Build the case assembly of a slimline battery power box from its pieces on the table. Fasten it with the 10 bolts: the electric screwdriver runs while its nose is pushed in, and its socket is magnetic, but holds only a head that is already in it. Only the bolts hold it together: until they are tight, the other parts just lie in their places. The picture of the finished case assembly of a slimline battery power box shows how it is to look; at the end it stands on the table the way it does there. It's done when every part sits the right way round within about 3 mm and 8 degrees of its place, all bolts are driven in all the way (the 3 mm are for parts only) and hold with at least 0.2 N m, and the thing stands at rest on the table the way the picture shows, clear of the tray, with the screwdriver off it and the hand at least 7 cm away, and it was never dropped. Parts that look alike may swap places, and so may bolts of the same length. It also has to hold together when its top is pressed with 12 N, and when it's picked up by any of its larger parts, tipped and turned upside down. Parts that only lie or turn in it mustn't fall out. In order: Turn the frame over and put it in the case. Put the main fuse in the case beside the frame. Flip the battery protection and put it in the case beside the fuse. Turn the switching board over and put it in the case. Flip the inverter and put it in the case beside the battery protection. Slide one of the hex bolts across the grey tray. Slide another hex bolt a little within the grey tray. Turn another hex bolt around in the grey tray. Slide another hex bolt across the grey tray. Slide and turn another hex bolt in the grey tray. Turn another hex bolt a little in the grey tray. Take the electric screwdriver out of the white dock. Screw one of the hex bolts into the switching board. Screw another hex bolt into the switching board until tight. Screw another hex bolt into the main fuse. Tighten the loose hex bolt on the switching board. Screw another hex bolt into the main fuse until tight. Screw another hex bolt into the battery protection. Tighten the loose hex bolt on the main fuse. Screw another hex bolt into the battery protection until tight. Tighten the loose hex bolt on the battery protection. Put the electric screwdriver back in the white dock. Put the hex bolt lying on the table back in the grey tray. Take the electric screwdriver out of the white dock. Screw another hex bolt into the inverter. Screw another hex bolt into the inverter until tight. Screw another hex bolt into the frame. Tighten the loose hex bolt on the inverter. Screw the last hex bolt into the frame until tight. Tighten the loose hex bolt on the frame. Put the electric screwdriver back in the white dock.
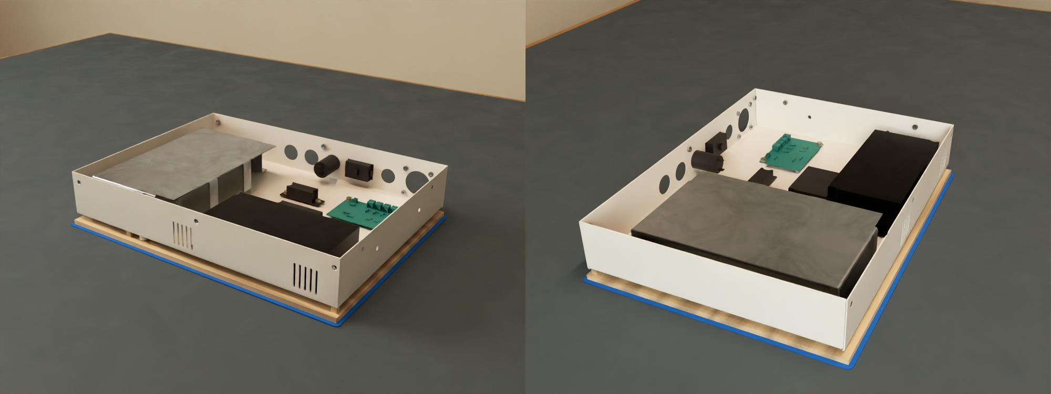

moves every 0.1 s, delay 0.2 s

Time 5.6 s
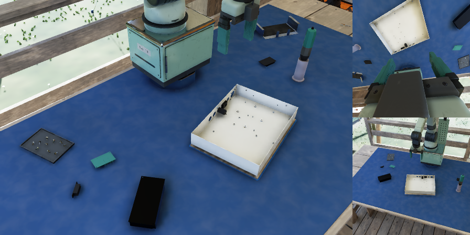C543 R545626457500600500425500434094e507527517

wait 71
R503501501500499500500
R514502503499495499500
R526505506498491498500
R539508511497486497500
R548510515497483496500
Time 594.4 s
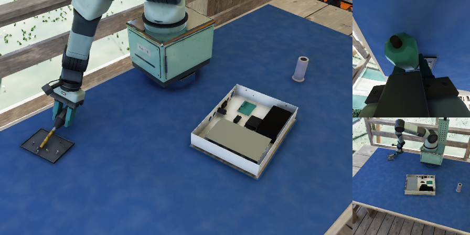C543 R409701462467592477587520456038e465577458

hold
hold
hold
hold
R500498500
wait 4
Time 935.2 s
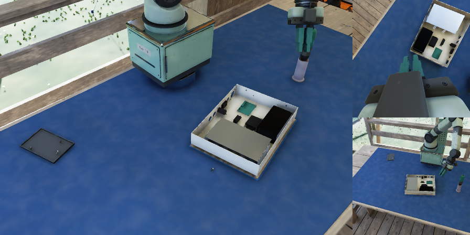C543 R600650481502586450400500496013e552545549

R467499458506488501500
R467499460507487502500
R468500461507487502500
R466501461506488502500
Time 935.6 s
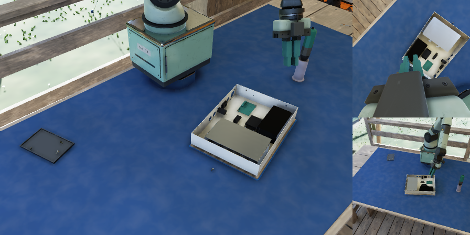C543 R587650463509591459403499477013e543538529

R465502462506488502500e472496457
R462501460506487502500
R461500459506487502500
R460500461506487503500
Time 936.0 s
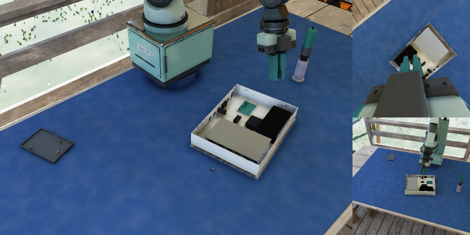C543 R572651447513594470408500460013e530536509

R459501462506487504500
R458506464506487504500
R459513467506487504500
R462525472506486505500
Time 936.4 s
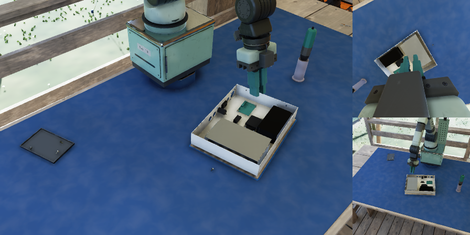C543 R556651431513597481418500443013e518538494

R470537479505485505500
R478546485505485505500
R482551488505486505500
R484554491504487505500
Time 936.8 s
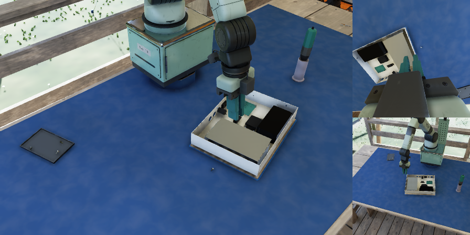C543 R542665422510599491432500427013e513548477

R486552492503488505500
R488548493503489505500
R490542493502491505500
R494533495501493503500
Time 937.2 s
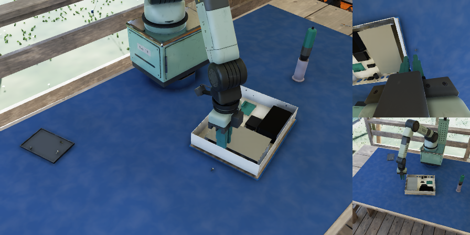C543 R536688418503600499446501416013e514564463

R497526497
R498516499500498501500
hold
hold
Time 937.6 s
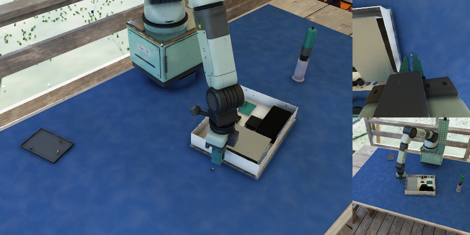C543 R534699416500600500452500412013e516572458

hold
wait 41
R500500500500496500500
R499501500500492500500
R499501501500487500500
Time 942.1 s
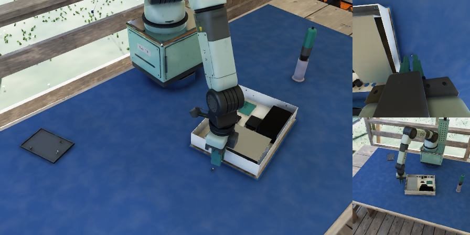C543 R534699416500600500453500412013e516572458

R498501502500483500500
R498502502500482500500
R497502502500481500500
R498502502500481500500
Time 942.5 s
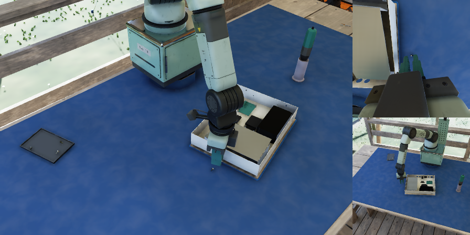C543 R534700417500600500472500404013e513573457

R497501501500481500500
R498502501500480500500
R498503501500481500500
R499503501500481500500
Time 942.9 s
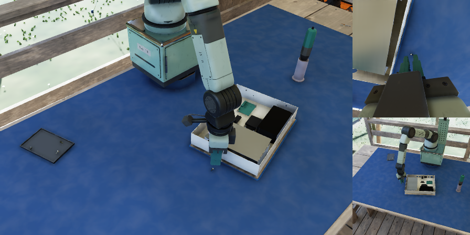C543 R533700418500600500500500400013e510573456

R500503501500481500500
R500503501500481500500
R500503501500481500500
R499502501500481500500
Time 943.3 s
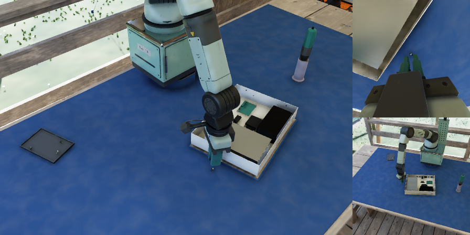C543 R532702418500600500528500404013e507575455

R499503500500481500500
R499504500500481500500
R500504500500482500500
R500504499500484500500
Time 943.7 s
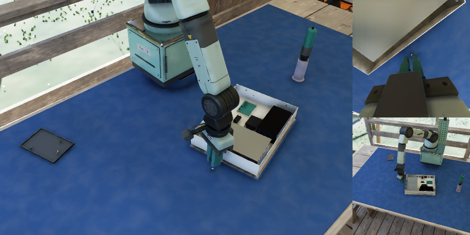C543 R532703418500600500554500416013e504576454

R500504499500486500500
R500504500500489500500
R499505501500492500500
R499504500
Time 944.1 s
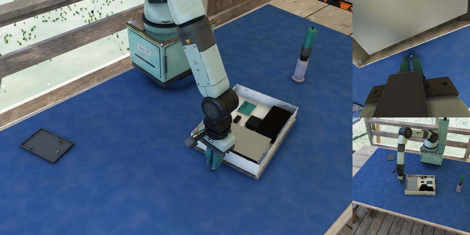C543 R532705418500600500572500430013e502578453

R500502500
hold
hold
hold
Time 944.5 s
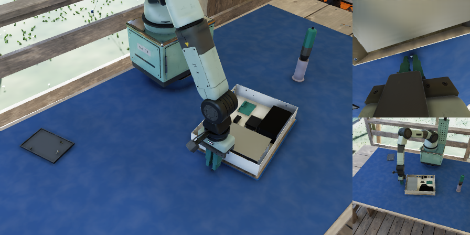C543 R532706418500600500575500434013e502579452

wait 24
R500502500
R500507500
R500511500
R500510500
R500507501
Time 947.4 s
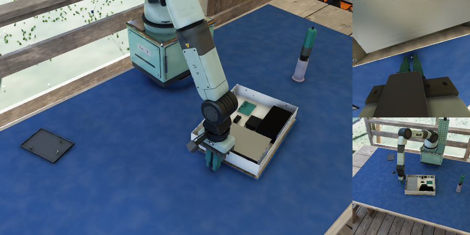C543 R532708418500600500575500434013e503581451

R500504501
R500503500
hold
R500501500
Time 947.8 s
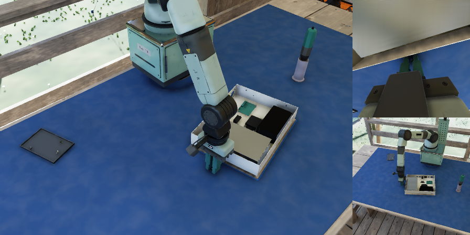C543 R532711418500600500575500434013e503583451

R500500500500500500497
hold
hold
R500500500500500500497
hold
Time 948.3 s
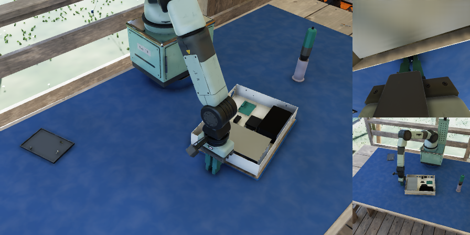C543 R532711418500600500575500434009e503583451

R500500500500500500497
hold
hold
hold
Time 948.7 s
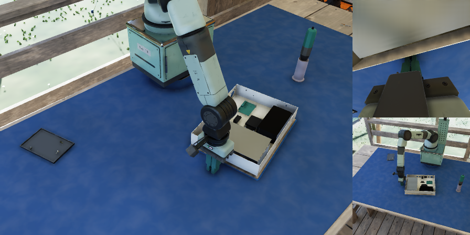C543 R532711418500600500575500434006e503583451

R500499500
R500498500
R500498501
hold
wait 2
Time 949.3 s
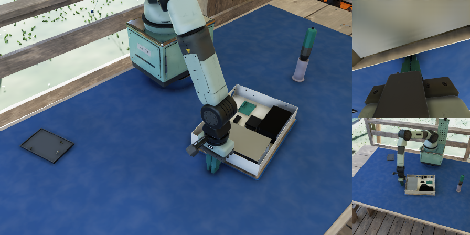C543 R532710419500600500575500434006e503582451

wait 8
R498495499
R496487499
R486484495500499500500
R468488489500498500500
R454494485500498500500
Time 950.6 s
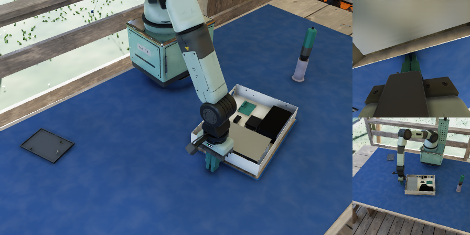C543 R531707418500600500575500434006e500579452

R449498486500498500500
R447500488500498500500
R446501490500498500500
R446501492500498500500
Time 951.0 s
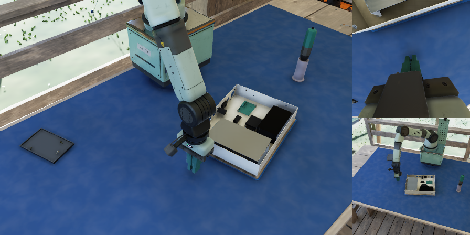C543 R511704412500600500577500437006e484579453

R445500495500498500500
R446500497500498500500
R445500500500498501500
R446500502500498501500
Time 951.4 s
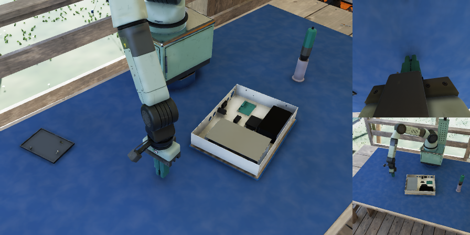C543 R488705410500600500579500439006e468581456

R446500503500498500500
R445500505500498500500
R444500508500498500500
R444499510500498500500
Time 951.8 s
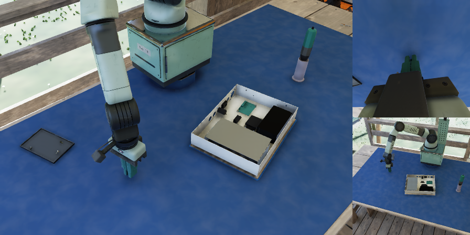C543 R465705410500600500581500441006e453583462

R447499513500498500500
R447499516500498500500
R449500518500498500500
R448500520500498500500
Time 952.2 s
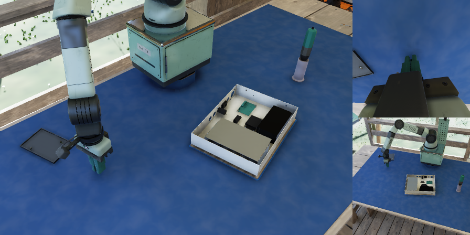C543 R442704415500600500583500444006e439584470

R448499523500498501500
R451499525500498501500
R452500527500498500500
R459503524500498500500
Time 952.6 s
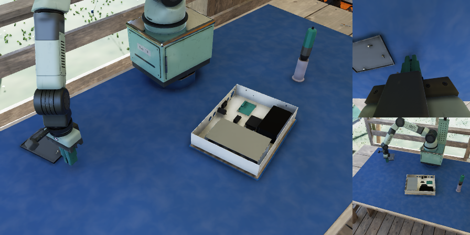C543 R420704424500600500585500447006e428586481

R471508518500498500500
R480511512
R491514506
R497512502
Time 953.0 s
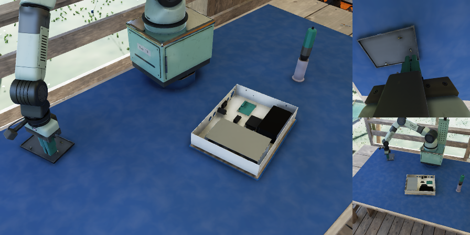C543 R404706433500600500586500449006e421590489

R499506500
hold
hold
hold
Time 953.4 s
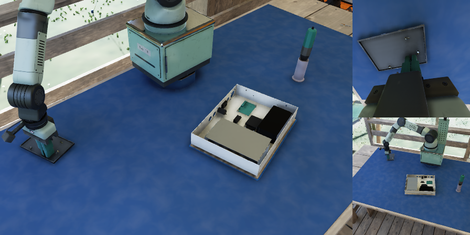C543 R403710434500600500586500449006e420592488

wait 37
R500500500500500500506
hold
hold
hold
R500499500
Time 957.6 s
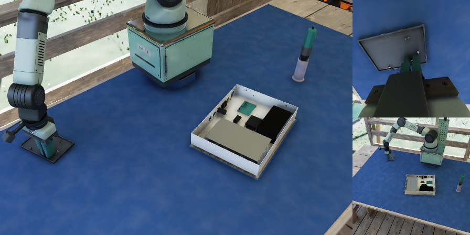C543 R403710434500600500586500449012e420592488

R500493501
R498485502
R489484507500501500500
R479488512500503500505
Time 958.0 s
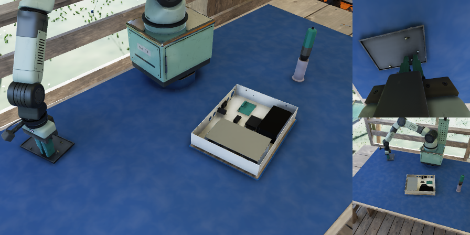C543 R403707435500600500586500449012e420590489

R475494515500503500500
R475499515500502500500
R480504512501502500497
R486506508
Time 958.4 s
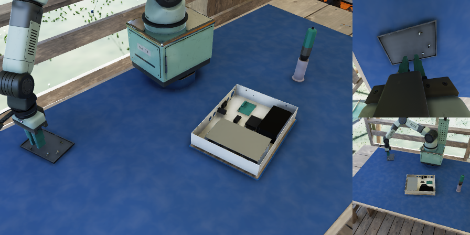C543 R393704440500600500584500446017e417589495

R492504504500501500500
hold
hold
hold
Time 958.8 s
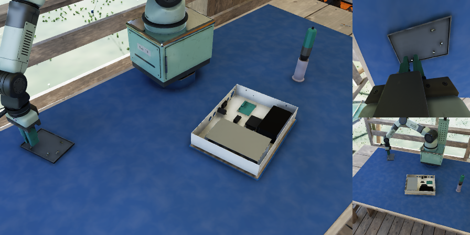C543 R389705443500600500583500444014e416591497

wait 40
R500501500
R500506500
R500511499
R500511499
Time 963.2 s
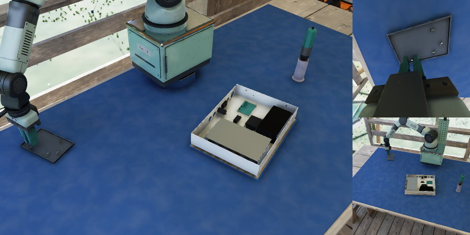C543 R389706443500600500583500444014e416592496

R500508500
R500505500
R500503500
hold
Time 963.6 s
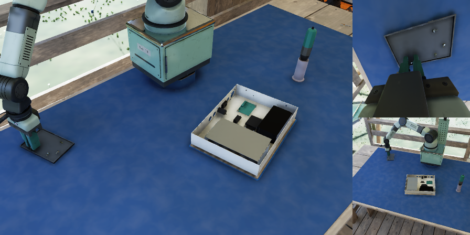C543 R389710442500600500583500445014e415595495

R499501500
R499501500500500500497
R500500500
R500500500500500500497
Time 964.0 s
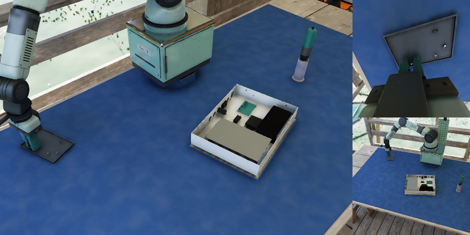C543 R389710442500600500583500444014e415595495

R500500500
R500500500500500500497
hold
hold
